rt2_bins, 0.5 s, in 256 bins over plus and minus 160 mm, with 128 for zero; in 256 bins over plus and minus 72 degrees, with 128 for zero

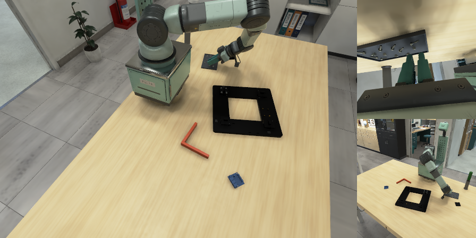R 151 315 37, -74 -9 -67, 12 -99 0, 12. Camera 394 -654 743, -26 55 -79, 91 42 -1

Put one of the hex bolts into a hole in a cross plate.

0 128 129 117 128 128 129 224
